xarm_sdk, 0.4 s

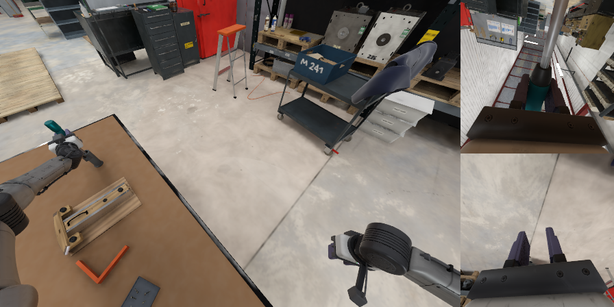R 389 -270 191, 0 1 -100, 0 100 1, 32. L 445 927 237, 51 86 0, -86 51 0, 29. Base. Head 20 52. Camera 230 26 751, 58 21 -79, 34 -94 0
right.set_servo_cartesian([389.1, -270.0, 191.3, 179.7, 0.2, -179.7])
right.set_gripper_position(285)
left.set_servo_cartesian([445.2, 926.8, 237.3, -143.0, 89.9, -83.7])
left.set_gripper_position(266)
base.move(0.0, 0.0, 0.0)
head.move(20.1, 51.9)

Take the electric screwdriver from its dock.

right.set_servo_cartesian([389.4, -269.7, 191.4, 179.7, 0.2, -179.7])
left.set_servo_cartesian([446.9, 927.1, 275.0, -50.9, 89.8, 8.3])
left.set_gripper_position(1)
head.move(20.0, 52.0)
